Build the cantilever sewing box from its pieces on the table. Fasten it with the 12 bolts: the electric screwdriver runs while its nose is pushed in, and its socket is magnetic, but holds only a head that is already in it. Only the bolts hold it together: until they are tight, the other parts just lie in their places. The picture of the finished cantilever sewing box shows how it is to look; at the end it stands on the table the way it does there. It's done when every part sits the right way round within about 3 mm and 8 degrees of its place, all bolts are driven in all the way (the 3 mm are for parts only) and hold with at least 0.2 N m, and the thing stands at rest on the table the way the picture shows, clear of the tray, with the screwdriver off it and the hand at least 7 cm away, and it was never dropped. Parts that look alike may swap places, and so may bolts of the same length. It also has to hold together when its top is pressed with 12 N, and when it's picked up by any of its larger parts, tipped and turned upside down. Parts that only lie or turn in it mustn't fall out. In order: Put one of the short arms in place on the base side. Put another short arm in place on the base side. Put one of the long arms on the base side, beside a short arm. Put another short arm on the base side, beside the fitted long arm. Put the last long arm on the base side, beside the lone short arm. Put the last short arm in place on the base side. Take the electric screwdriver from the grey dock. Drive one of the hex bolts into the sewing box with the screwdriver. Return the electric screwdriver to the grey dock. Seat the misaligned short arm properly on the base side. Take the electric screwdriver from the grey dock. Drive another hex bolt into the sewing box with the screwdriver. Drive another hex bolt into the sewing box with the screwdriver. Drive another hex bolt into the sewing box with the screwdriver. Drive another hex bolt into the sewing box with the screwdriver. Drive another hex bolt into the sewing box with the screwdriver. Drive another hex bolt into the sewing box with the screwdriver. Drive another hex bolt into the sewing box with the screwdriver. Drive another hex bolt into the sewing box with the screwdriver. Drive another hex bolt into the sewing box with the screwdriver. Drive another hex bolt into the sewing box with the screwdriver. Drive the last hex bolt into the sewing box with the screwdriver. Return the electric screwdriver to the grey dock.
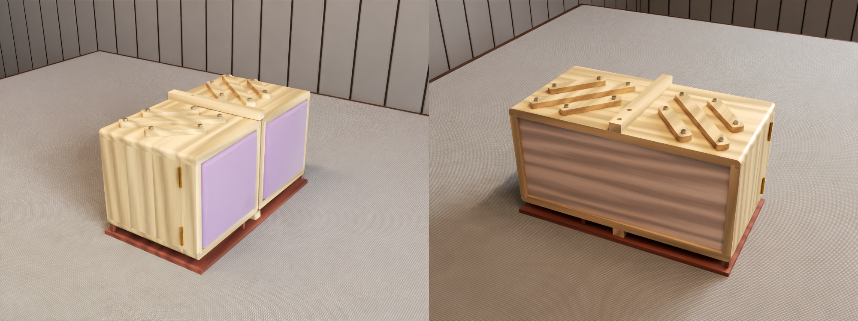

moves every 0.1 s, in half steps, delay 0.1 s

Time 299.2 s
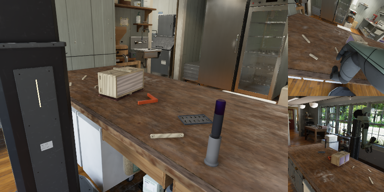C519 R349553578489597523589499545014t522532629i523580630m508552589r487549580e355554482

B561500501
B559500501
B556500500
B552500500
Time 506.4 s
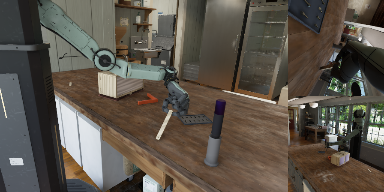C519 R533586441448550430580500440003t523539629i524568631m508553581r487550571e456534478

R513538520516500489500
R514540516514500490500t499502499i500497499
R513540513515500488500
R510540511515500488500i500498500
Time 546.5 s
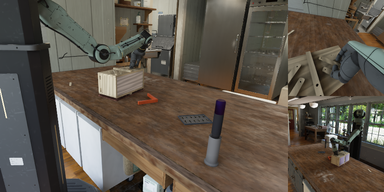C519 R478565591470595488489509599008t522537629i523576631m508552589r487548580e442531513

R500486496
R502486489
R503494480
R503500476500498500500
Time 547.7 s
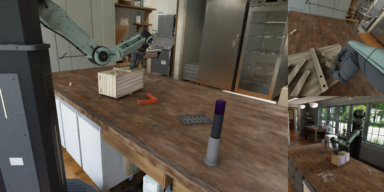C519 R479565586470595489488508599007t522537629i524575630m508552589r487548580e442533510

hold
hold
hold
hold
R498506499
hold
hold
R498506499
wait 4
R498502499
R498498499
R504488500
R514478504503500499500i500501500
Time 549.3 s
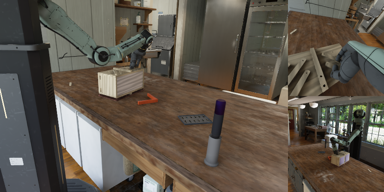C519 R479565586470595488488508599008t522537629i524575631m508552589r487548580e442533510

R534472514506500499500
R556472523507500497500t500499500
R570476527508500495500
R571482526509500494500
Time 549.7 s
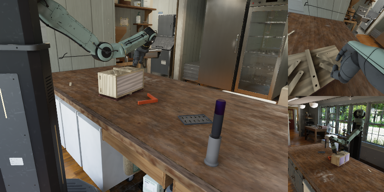C519 R486559589471595491488505599008t522537629i524576631m508552589r487548580e447526512

R556486521509500494500
R536490513
R517496506502500497500
hold
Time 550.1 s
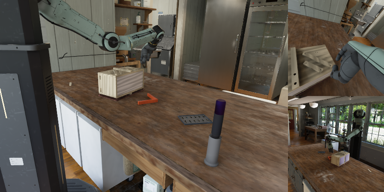C519 R499556594473596496488501599009t522536629i524576631m508552589r487548580e455514515

hold
hold
R500500500
hold
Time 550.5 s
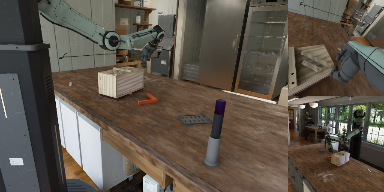C519 R500556594474597496488501599009t522536629i524576631m508552589r487548580e455514515

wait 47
R494500501500502500500
R485500502500504500500
R469500504500508500500t500499500i500501500
R452500505500514500500
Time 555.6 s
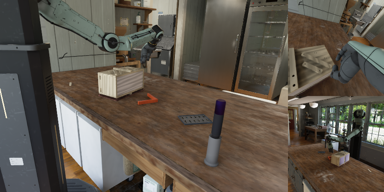C519 R497556594474597497490501599009t522536629i524576631m508552589r487548580e454516515

R439500507500516500500
R429500508500518500500t500498500i500502500
R422500508500522500500
R411502510499524502500t500498500
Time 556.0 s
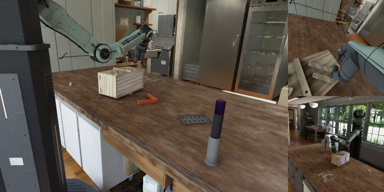C519 R484556596475597501504500600011t522535629i524578631m508552589r487548580e443530512

R405502509499524502500
R402502510499526502500t500499500i499501500
R401500511500526500500
R401500511500526500500i500501500
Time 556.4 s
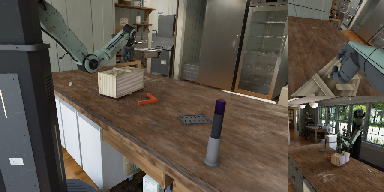C519 R463556598476597506524500597013t522533629i523579631m508552589r487548580e427544509

R401502511501526503500
R403502512501524503500
R404502513500524500500
R404500513500526500500
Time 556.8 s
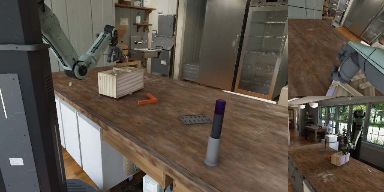C519 R441556601477597511543500590014t522533629i523580631m508552589r487548580e412552506

R403498512499526502500
R404500511499526502500
R403504508498526499500
R402508510498526499500
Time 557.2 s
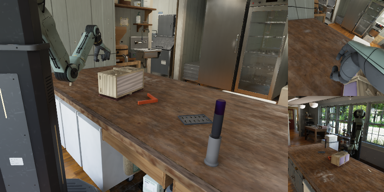C519 R420556604480597516561500579014t522533629i523580631m508552589r487548580e398556504

R404514511500524500500
R410526512500522500500
R417540512499522502500
R423552511499520502500
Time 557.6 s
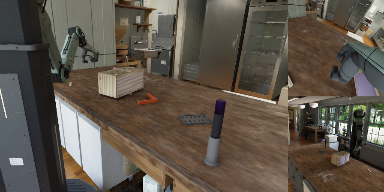C519 R399561606484597519575499566014t522533629i523580631m508552589r487548580e387558503

R428560509500518500500
R431564509500518500500
R428564509500520500500
R428564509500520500500
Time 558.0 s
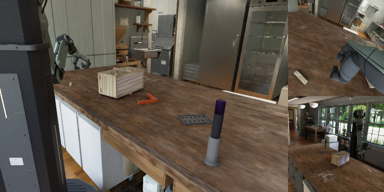C519 R383574609487597521584499554014t522533629i523580631m508552589r487548580e379559500

R429566508502518501500
R430564506502518501500
R435560506500518500500
R444552507499514502500
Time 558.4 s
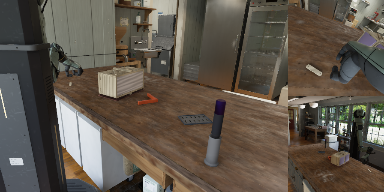C519 R368588610491597524591499541014t522533629i523580631m508552589r487548580e372558501

R461538506499510502500
R479520503500506500500
R491508499
hold
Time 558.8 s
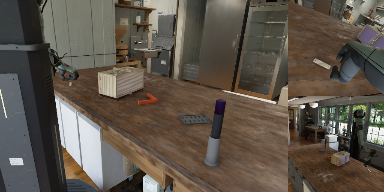C519 R360596612493597524594499534014t522533629i523580631m508552589r487548580e368556504

hold
hold
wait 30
R497504505
R490516520500502500500
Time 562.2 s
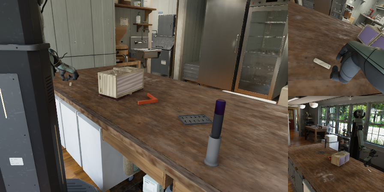C519 R360596611492597524594499535014t522533629i523580631m508552589r487548580e368556504

R486530529500504500500
R487542525500504500500
R490544515
R494532506
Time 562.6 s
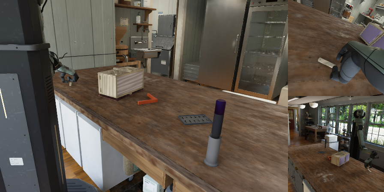C519 R358602616493597524595499532014t522533629i523580631m508552589r487548580e365553509

R499516502502500501500
R500510500
R500508500
hold
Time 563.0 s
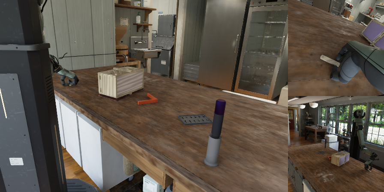C519 R357607617493597525595499532014t522533628i523580631m508552589r487548580e365553509

Rt500499501
hold
hold
hold
Ri499500500
hold
hold
Rt501498501
hold
hold
Rt501498502
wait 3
Rt500501501i500498500
R499502502t500504500i501495500
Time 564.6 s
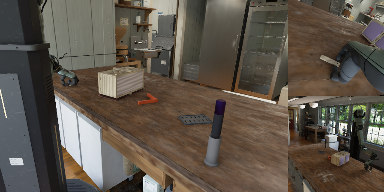C519 R357607617492597525595499532014t522533628i523580630m508552589r487548580e365553509

hold
Rt500504500i501495500
Ri500495500
Ri500495500
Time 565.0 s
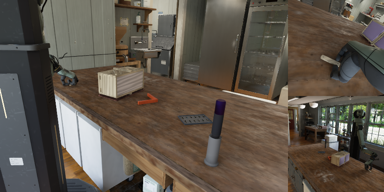C519 R357607618492597525595499532007t522537628i524574630m508552589r487548580e365553509

Rt500502500i501495500
Rt500503500i501495500
Rt500500501i499500500
Rt500500499i500499499m500500499r500500499
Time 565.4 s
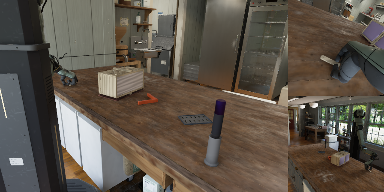C519 R357607618493597525595499532003t523539628i525569631m508552589r487548580e365553509

Rt500501499i500498498m500500496r500500496
Rt500502499i501496498
R501500498m500500496r500500496
Rm500500496r500500497
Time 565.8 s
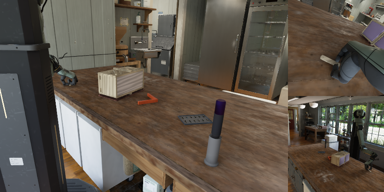C519 R357607617493597525595499532003t523538628i525569630m508553586r487548576e365553509

R500500500t500503500i500497500m500500496r500501497
R500498500m500500496r500501497
R500492500r500501498
R500484500
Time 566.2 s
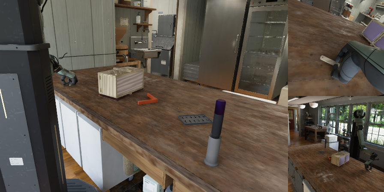C519 R357607617493597524595499532003t523539629i524568631m508553581r487549572e365553509

R500476500t500504499i501496498r500501499
R500476500
R500480500
hold
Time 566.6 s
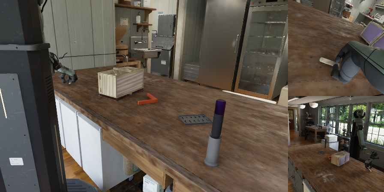C519 R357602617493597525595499532002t522539629i525568631m508553580r487550571e365553509

hold
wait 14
Rt501504498
hold
hold
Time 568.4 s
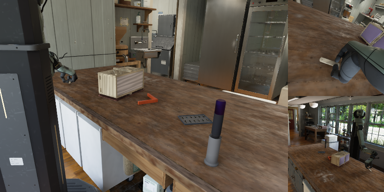C519 R357601617493597525595499532002t522539629i525568631m508553580r487550571e365553509

hold
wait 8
R502498501
R503498499496498500500
R507496497490496496500
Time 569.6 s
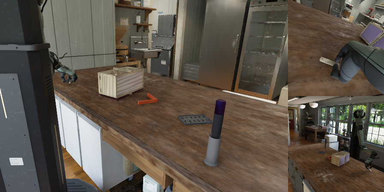C519 R357601617493597525595499532002t523539629i525568631m508553580r487550571e365553509

R516492493483494494500
R525488490475490491500
R529486487471488489500
R530486486471488486500
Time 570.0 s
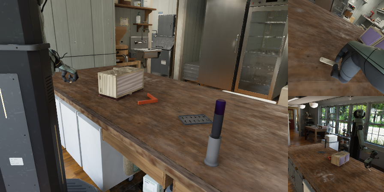C519 R361600615496599512593499537002t523539629i525568631m508553580r487550571e365551513

R530488486471488486500
R528488489471488486500
R526488488472488485500
R526488488470488484500
